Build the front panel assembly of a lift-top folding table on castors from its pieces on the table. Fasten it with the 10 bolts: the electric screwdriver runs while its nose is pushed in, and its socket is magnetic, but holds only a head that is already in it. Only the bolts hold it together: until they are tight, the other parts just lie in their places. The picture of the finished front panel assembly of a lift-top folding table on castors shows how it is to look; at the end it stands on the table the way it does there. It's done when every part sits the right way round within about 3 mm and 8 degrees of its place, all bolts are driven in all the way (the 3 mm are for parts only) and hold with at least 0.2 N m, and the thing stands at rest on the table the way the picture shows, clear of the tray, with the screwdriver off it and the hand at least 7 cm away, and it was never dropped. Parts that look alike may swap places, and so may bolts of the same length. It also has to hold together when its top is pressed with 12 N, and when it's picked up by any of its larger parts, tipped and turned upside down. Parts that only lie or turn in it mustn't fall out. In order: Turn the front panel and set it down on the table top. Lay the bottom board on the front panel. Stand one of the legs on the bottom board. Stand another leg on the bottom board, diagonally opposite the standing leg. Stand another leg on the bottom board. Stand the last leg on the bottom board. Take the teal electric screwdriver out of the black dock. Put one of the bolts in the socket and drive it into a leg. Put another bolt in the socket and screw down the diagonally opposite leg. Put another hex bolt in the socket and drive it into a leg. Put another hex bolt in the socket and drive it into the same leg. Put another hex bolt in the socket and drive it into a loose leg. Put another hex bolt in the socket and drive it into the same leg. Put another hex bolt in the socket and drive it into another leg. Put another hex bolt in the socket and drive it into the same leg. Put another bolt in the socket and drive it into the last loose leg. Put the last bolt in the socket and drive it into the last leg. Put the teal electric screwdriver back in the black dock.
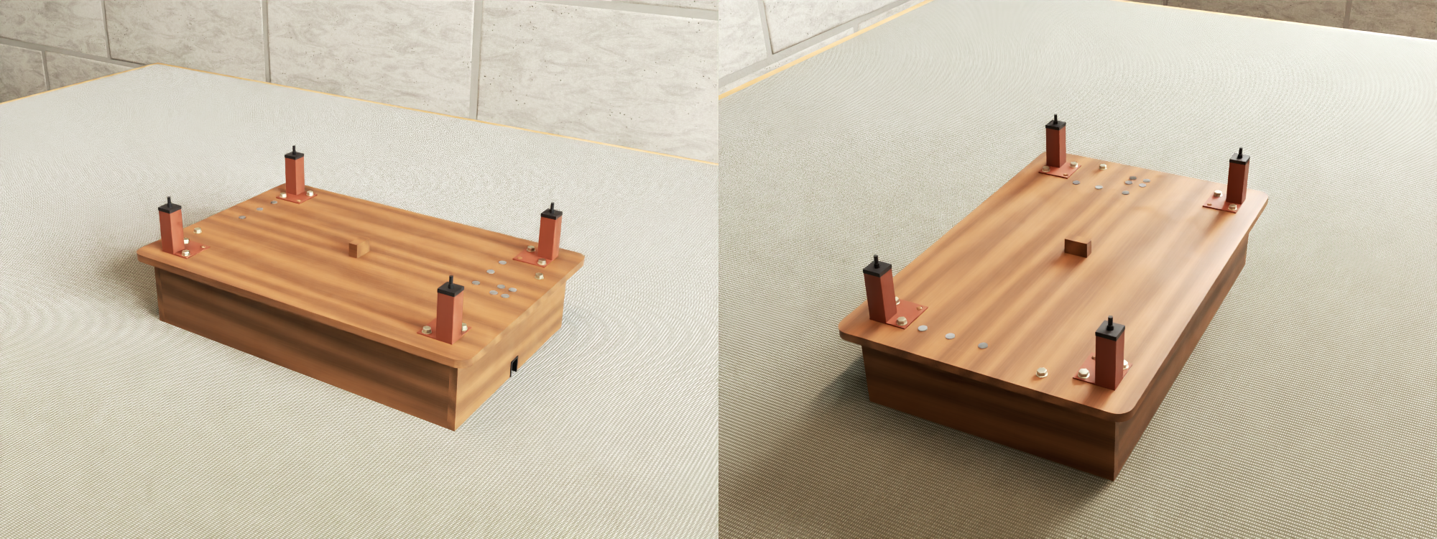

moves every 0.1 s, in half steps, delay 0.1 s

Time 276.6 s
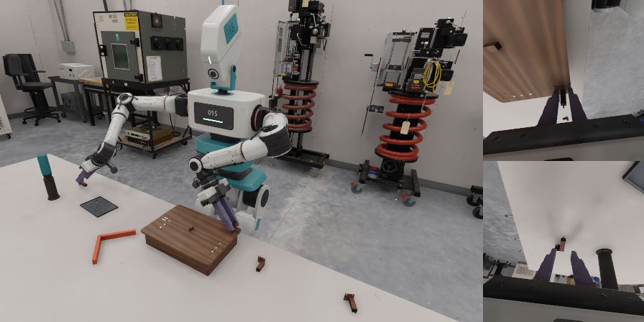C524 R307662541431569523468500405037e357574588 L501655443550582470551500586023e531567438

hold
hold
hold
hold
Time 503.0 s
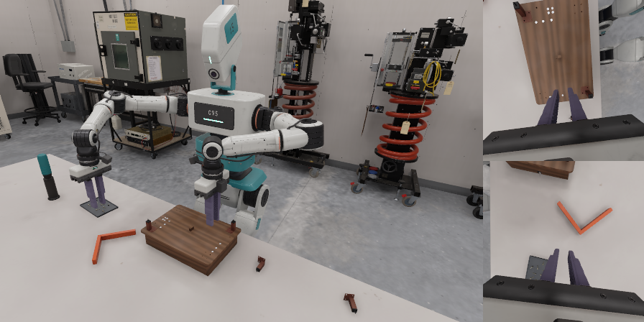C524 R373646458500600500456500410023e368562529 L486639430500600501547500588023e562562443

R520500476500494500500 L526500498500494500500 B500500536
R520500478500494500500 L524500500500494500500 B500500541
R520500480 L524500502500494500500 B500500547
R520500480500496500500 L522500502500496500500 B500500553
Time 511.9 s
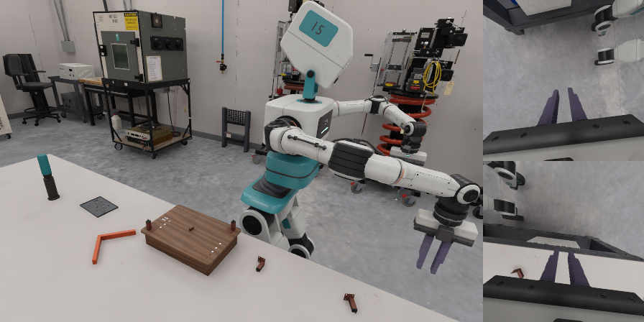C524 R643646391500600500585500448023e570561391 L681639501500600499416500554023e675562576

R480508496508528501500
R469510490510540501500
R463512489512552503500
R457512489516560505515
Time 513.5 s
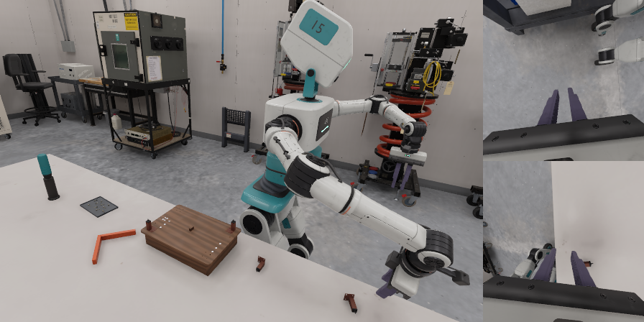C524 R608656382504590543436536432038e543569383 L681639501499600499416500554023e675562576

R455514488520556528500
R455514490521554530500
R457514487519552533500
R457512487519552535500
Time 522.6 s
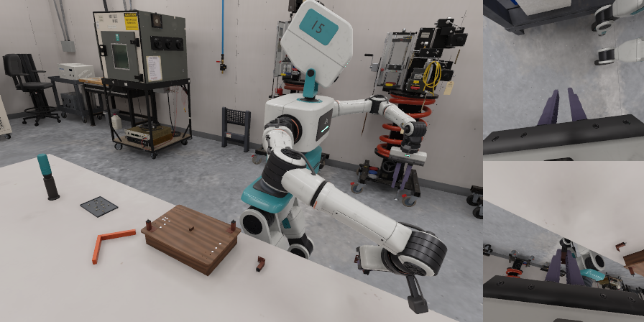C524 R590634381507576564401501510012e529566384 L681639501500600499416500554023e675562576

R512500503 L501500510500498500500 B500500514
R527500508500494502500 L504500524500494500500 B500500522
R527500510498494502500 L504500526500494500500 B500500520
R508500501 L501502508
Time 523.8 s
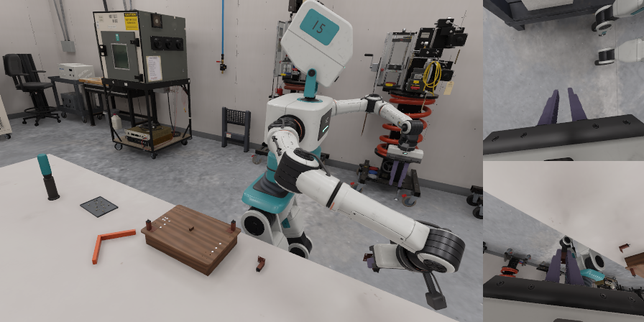C524 R598634383503576564400501505012e536566382 L682639508500600499413500549023e672562582

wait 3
B497500500
B488500500
B476500500
B464500500
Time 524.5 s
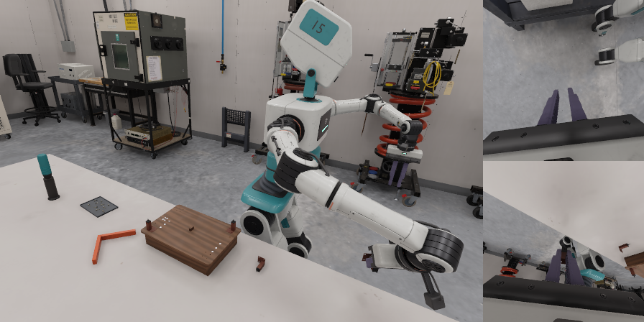C524 R595634384503576565400500504012e532566385 L679639509499600499413500549023e668562585

B454500500
B447500500
B441500500
B437500500
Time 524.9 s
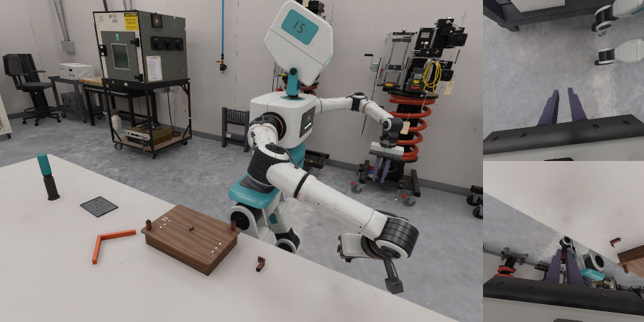C524 R579634393503576565400500504012e518566392 L663639518499600499413500549023e654562592

B435500500
B436500500
B440500500
B445500500
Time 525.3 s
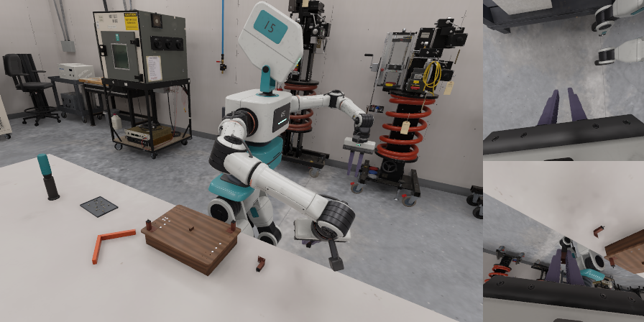C524 R554634406503576564400501505012e493566406 L638639531500600499413500549023e629562606

B453500500
B462500501
B472500501
B483500500
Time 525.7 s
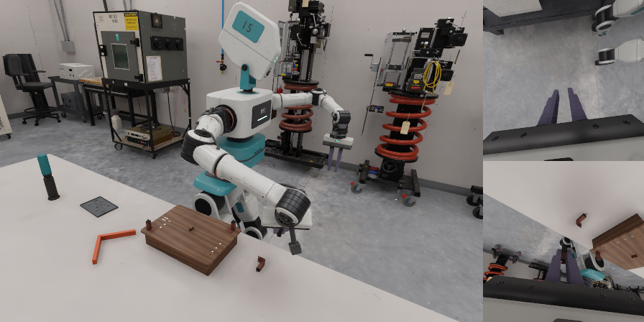C524 R535634416504576564400501505012e474566416 L619639541500600499413500549023e610562616

hold
hold
hold
hold
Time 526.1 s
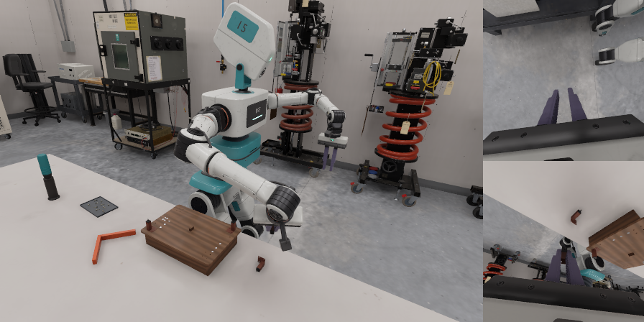C524 R532634418503576564400501505012e470566418 L616639543500600499413500549023e606562618

hold
hold
hold
hold
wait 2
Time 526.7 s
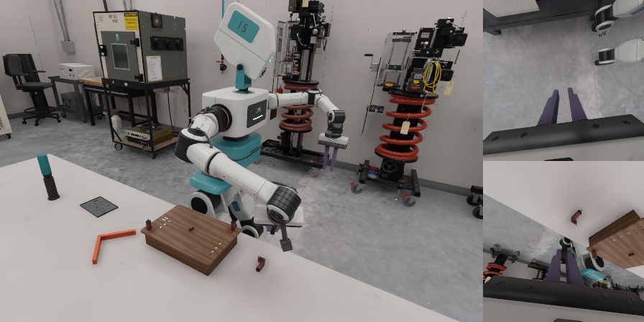C524 R532634418503576564400501504012e470566418 L616639543500600499413500549023e606562618

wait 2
B500500498
R494500498500502500500 L500500494500502500500 B500500491
R479500494500504500500 L499500482500504500500 B500500480
R465500489500508500500 L495500468500506500500 B500500469
R457500489500510500500 L493500460500508500500 B500500458
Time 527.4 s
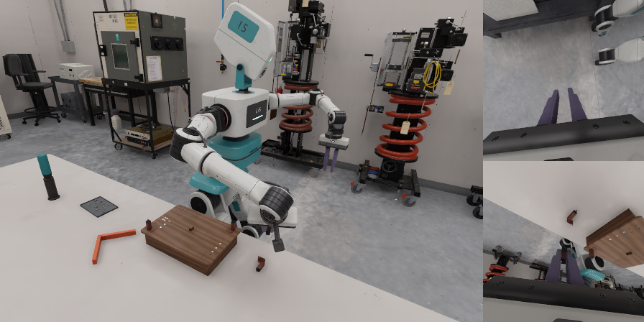C524 R526634417506577564400500509012e464566418 L615639538499600499415500553023e608562613

R455500492502508500500 L493500460500510500500 B500500449
R457500495502508500500 L491500463500510500500 B500500441
R462500497500508500500 L489500467500508498500 B500500435
R466500499500506500500 L490498473500506498500 B500500429
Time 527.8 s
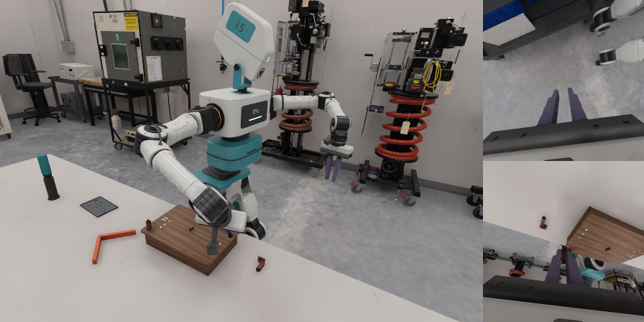C524 R491634412522576561406500534012e426568431 L607639508499600500431500573023e617563578

R472500502500504500500 L490498479500506500500 B500500425
R478500504500504500500 L491500483 B500500423
R484500503 L493500489498502500500 B500500423
L496500494 B500500424
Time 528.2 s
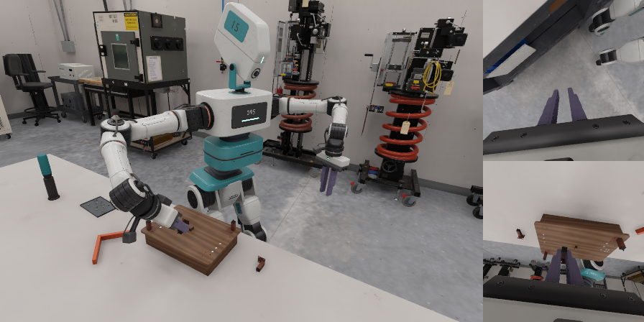C524 R457634416536576554416501555012e402568447 L593639482499600500450499587023e618563552

L500500500 B500500426
R506500498 L504500504 B500500430
R512500495500498502500 L509500509500498500500 B500500437
R519498490500496502500 L515500513500496500500 B500500444
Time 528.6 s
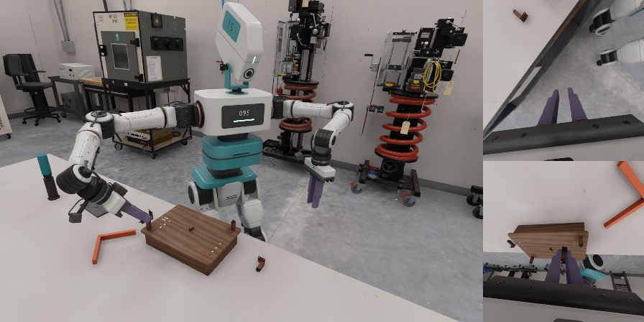C524 R427634428547576544431501572012e380568470 L574639460499600500471500596023e614563524

R527498486500494500500 L521500516500494500500 B500500452
R531500483500492500500 L524500518500492500500 B500500462
R534500479500492500500 L528500520500492500500 B500500473
R538500477500492500500 L532500523500492500500 B500500483
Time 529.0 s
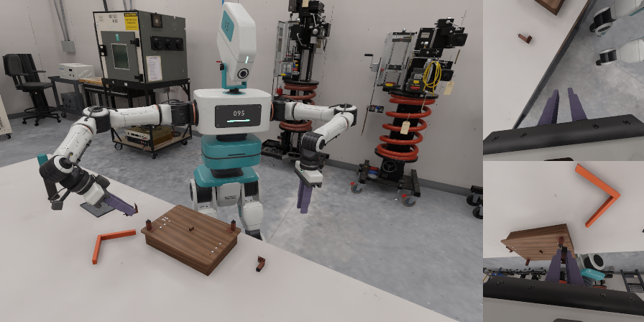C524 R413634436551576539439500579012e372568482 L563639452499600500482500598023e611563509

R538500477500490500500 L534500525500490500500
R536500477500490500500 L532500523500490500500
R531500481500494500500 L524502518500494500500
R517500491498498500500 L513502511500496500500
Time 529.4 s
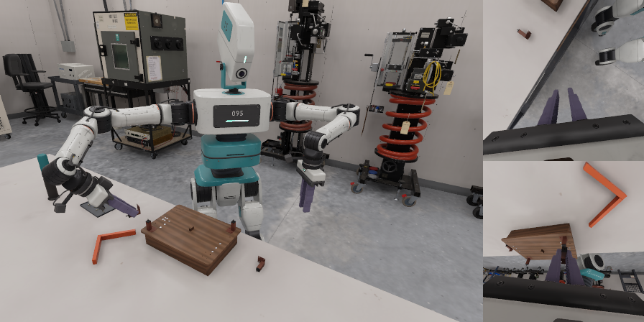C524 R418634433550576541436500577012e376567478 L567639455499600500478500597023e615563512

R506500496 L504500506
R502500498500500500500
hold
L502500500
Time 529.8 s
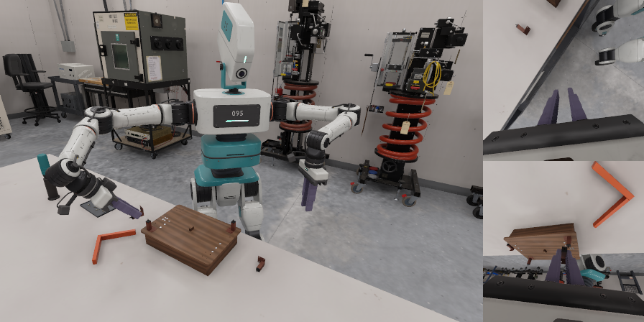C524 R420634431549577541435501576012e377567476 L569639456499600499476500597023e617563515

hold
hold
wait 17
R504500500498500500500
R512500495494500504500
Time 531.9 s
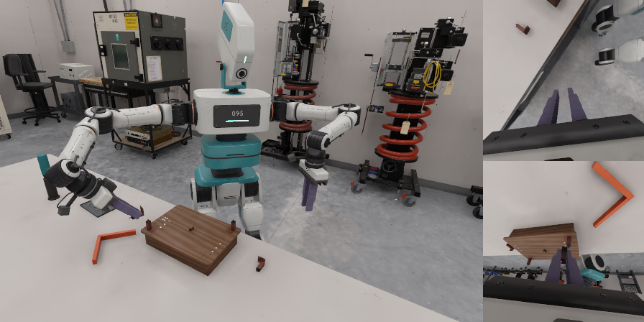C524 R420634431549576542435500576012e377567476 L569639456499600500476500597023e617563515

R521500490487498509500
R539502485475496514500
R555504479463496519500
R570506474454494526500
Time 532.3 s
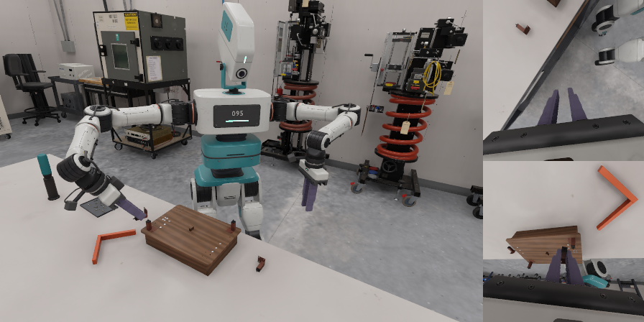C524 R425634429543584534434504575012e376565477 L569639456499600500476500597023e617563515

R580508469450494530500
R582512467448492532500
R580516467449492534500
R581516465451492536500
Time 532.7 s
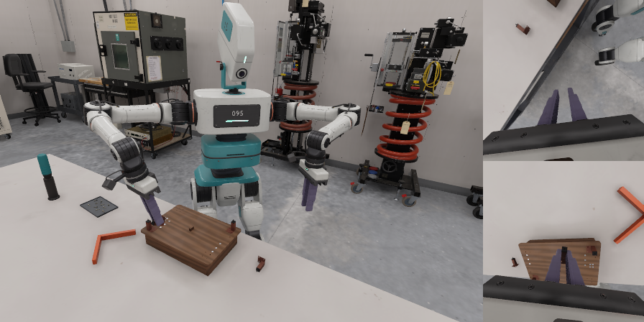C524 R442637423521598502428514568012e377561476 L569639456499600500476500597023e617563515

R581516465451492538500e590464428
R580518467453492540500
R578518470455492542500
R576522472457494542500
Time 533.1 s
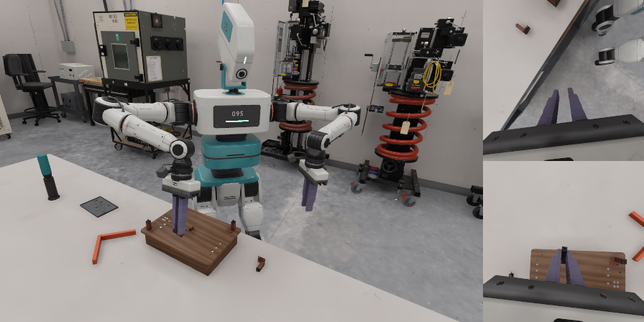C524 R460641416493594467419514557012e396555462 L569639456499600500476500597023e617563515

R574522474459494539500
R564518479465496535500
R553514484472496528500
R535510489482498520500
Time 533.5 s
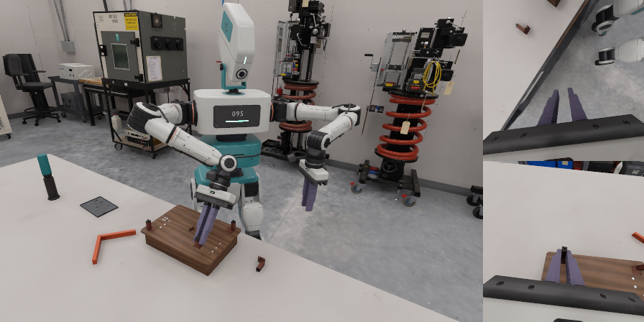C524 R475645410469574441414504551012e431557450 L569639456499600500476500597023e617563515

R520506494489498511500
R508502499
hold
R500500500500500500500
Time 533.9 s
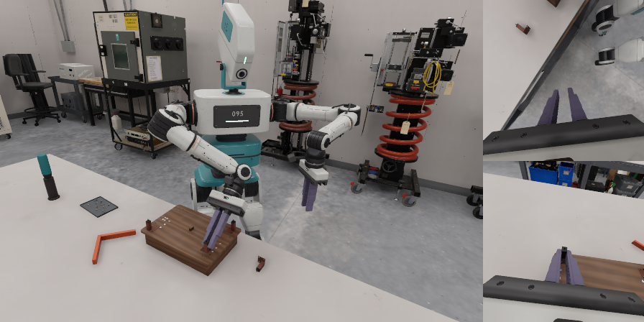C524 R481647409463565434413501550012e443561450 L569639456499600500476500597023e617563515

hold
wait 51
R500502500
R500508500
R500516500498502500500
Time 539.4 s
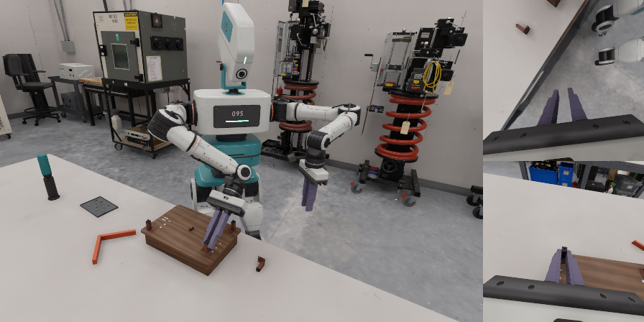C524 R481647409463565434413501550012e443561449 L569639456499600500476500597023e617563515

R500522500
R498522500498500500500
R498518500
R500512500
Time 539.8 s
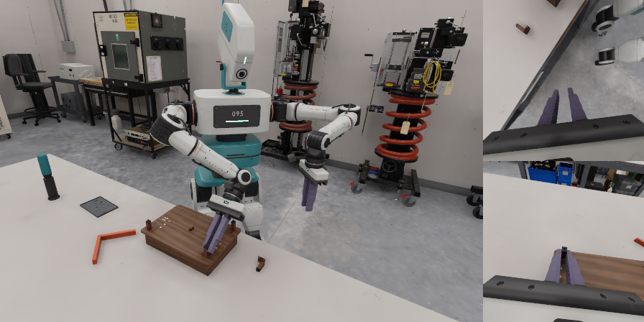C524 R480652409462564433414501550012e445564449 L569639456499600500476500597023e617563515

Re508498501
R500504500
R500502500
hold
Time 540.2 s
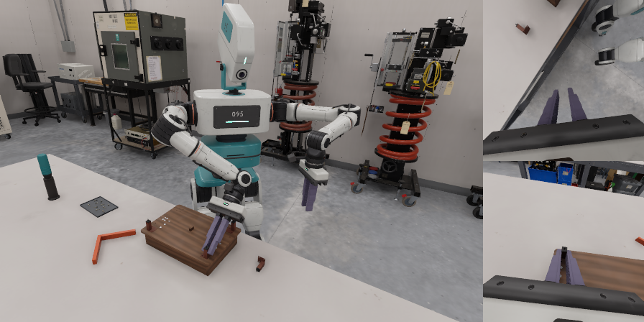C524 R481653409462564433413501550012e446565449 L569639456499600500476500597023e617564515

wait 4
R500502500500500500514
R500502500500500500511
hold
hold
hold
R500498498
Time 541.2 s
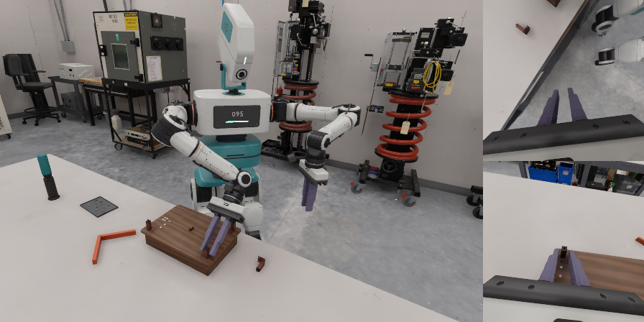C524 R481653409462564433413501550023e446565449 L569639456499600500476500597023e617564515

hold
hold
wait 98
R500494502
R500486504
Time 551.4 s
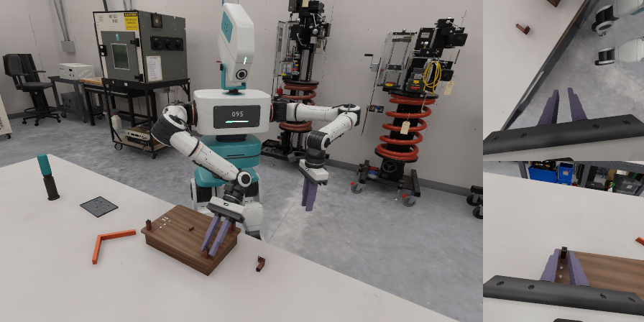C524 R481653408462564433413501550023e446565449 L569639456499600500476500597023e617564515

R502476506
R502468506
R498462506506500498500
R492458503513500493500
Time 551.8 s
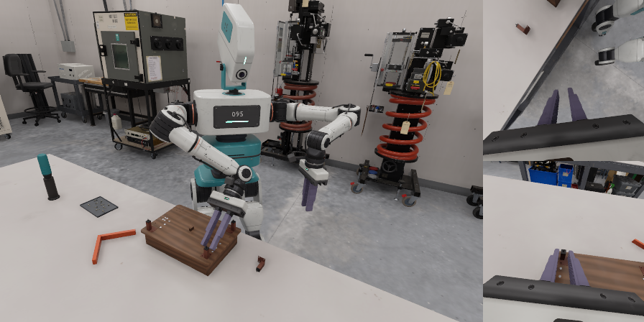C524 R481647410462564433413501550023e445562450 L569639456499600500476500597023e617564515

R486464495523502488500
R477474490533502483500
R469484485542500476500
R464494481550500472500
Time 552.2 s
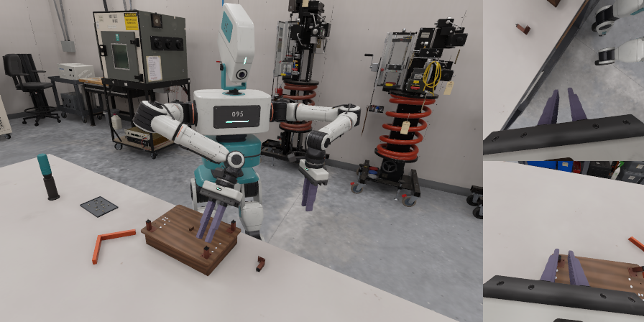C524 R477640409470580448414500551023e432555450 L569639456499600500476500597023e617564515

R462506479554500470500
R464514479552498470500
R468520483544498474500
R477520486536500479500
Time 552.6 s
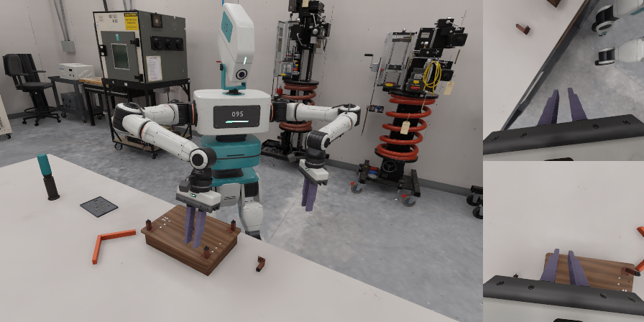C524 R469641404490598483414500550023e414558453 L569639456499600499476500597023e617564515

R483516491525500486500
R490512497513500491500
R494506500506500496500
hold
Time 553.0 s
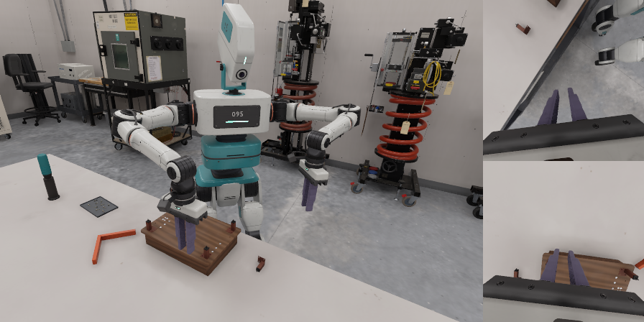C524 R466644402501600500414501551023e412563453 L569639456499600500476500597023e617564515

hold
hold
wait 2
B500500498
R494500500 L496500496500502500500 B500500492
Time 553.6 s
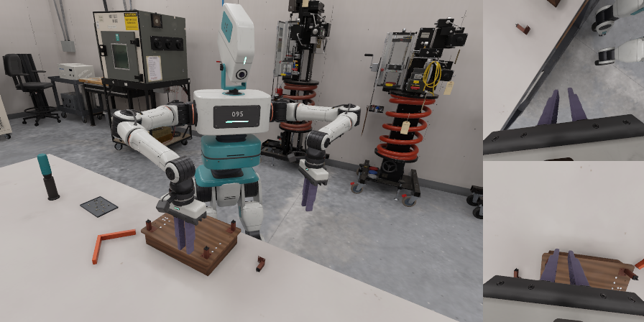C524 R466644402501600500414501551023e411563453 L569639456499600500476500597023e617564515

R480500502500502500500 L487500491500504500500 B500500483
R466500505500506500500e475492510 L477500484500506500500 B500500473
R459500509500508500500 L472500480500506500500 B500500464
R459500511500508500500 L470500480500508500500 B500500456
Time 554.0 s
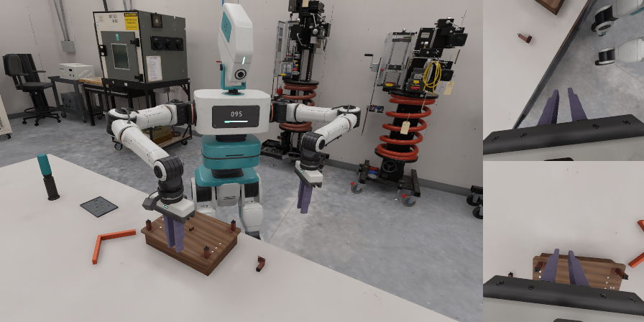C524 R454644405500600500417500556023e404563458 L561639451499600500483500599023e613563506

R461500511500508500500 L472500482500508500500 B500500449
R465500513500508500500 L473498486500508500500 B500500443
R469500515500506500500 L475498488498506500500 B500500436
R471500514502506500500 L475500490498506500500 B500500431
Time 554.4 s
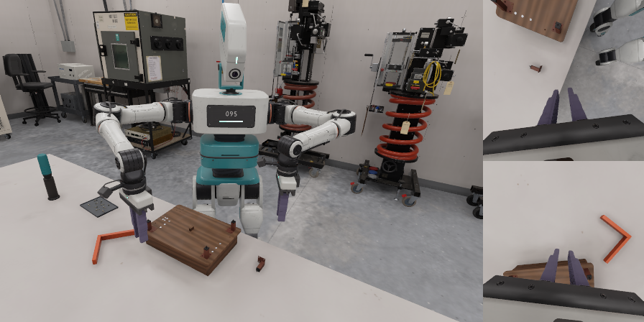C524 R424644416500600499431501573023e383562478 L538639438499600501504499600023e598564484

R475500514502506500500 L477500492 B500500427
R479500514500504500500 L482500495500504500500 B500500423
R485500513500502500500 L484500497500504500500 B500500421
R489500511500502500500 L488500499 B500500420
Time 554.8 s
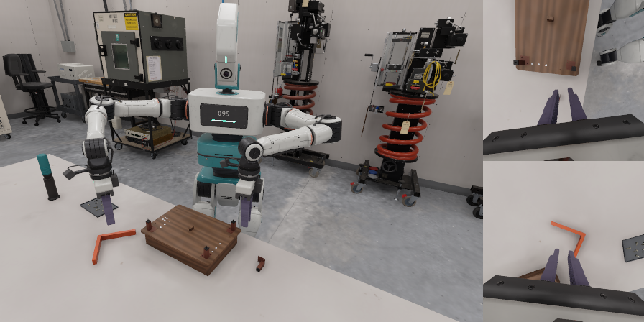C524 R390644438501600500452501588023e366562508 L506639430499600501530500595023e576564460

R493500507 L492500501498502500500 B500500420
L496500500 B500500420
R500500500 L500500500 B500500422
R504500496 L506500500 B500500426
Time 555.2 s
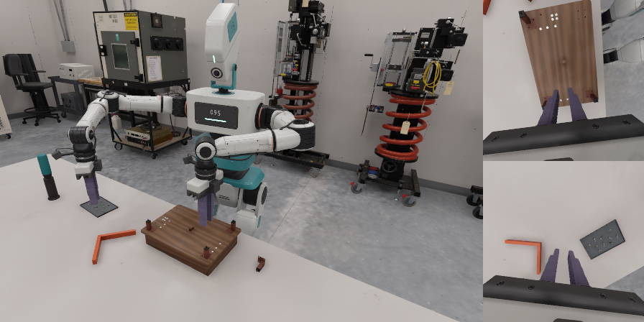C524 R363644468500600499476501597023e357562542 L474639430499600500554500584023e548564442

R507500489 L510500497500498500500 B500500430
R509498485500498500500 L514500495500496500500 B500500435
R508500481500496500500 L516500495500496500500 B500500440
R510500477502494500500 L520500494500496500500 B500500447
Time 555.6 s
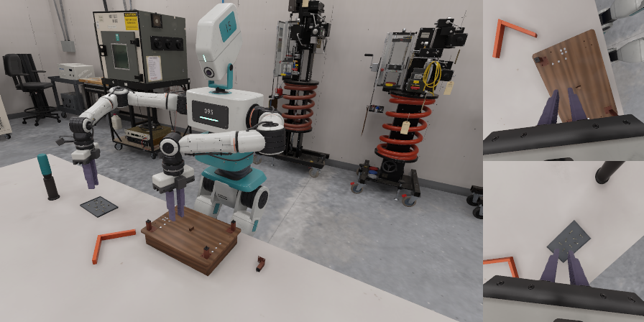C524 R349644496500600499497501600023e358562569 L449639436499600500570500572023e524564432

R512500473502494500500 L523500492500494500500 B500500454
R511500467500494502500 L525500490500494500500 B500500463
R511500465500494502500 L527500488500494500500 B500500471
R513500463500492500500 L529500486500492502500 B500500480
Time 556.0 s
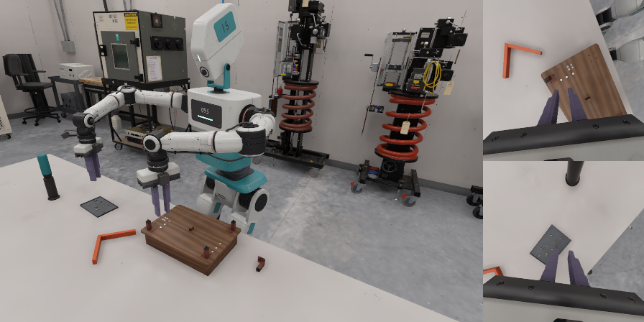C524 R343644511500600500507500600023e362563582 L437639441500600500577500564023e511564427

R513500461500492500500 L531500485500492502500 B500500489
R513500459500492500500 L533500485500492500500
R511498463500494500500 L529500486500492498500e528492496
R508500475500496500500 L519500490
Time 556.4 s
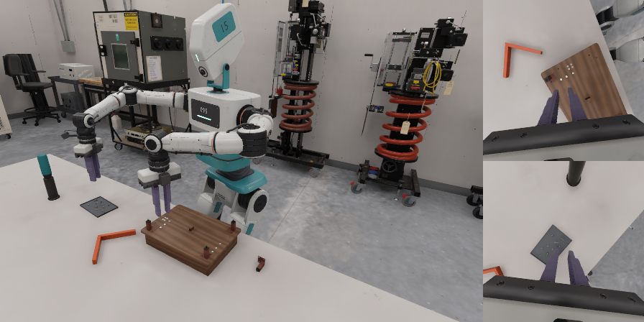C524 R344644508500600500505500600023e364563579 L439639440499600500576501566023e513564425

R505502488 L510500497500498500500
R502502496 L504502500
hold
R500498498500498500500 L502500500
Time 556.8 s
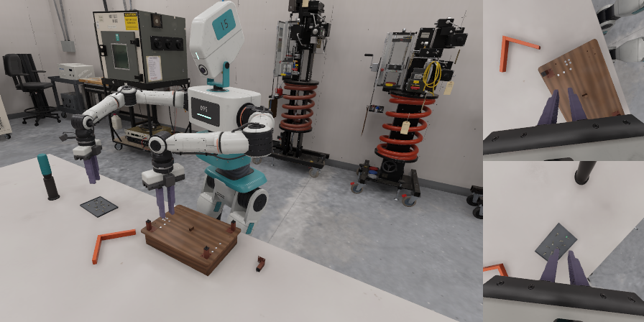C524 R346644504500600500503500600023e364562576 L442639439499600500574501567023e516563425

hold
hold
hold
R500500500
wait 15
L504500500500498500500
L512500497502492498500
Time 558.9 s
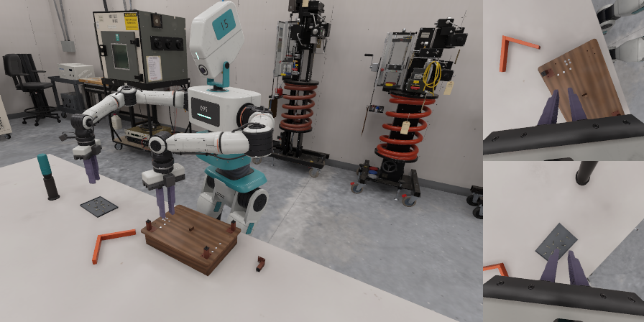C524 R346644504500600500503500600023e364562575 L442639439499600500574501567023e517563425

L527502492506482496500
L547504484509470493500
L566506477513458489515
L582508475515448483500
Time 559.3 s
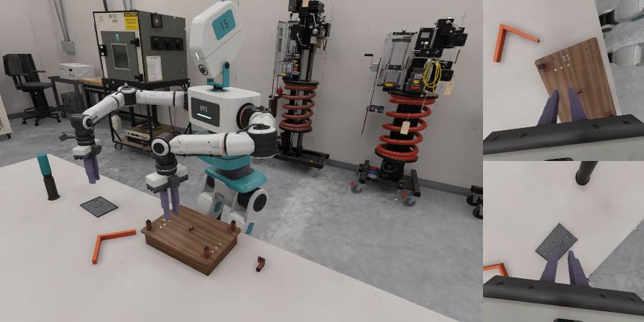C524 R346644504500600500503500600023e364562575 L448640437502600504564496577023e521564424

L592512474514442481500
L596516472512440477500
L596520470512440475500
L594524468512440473500
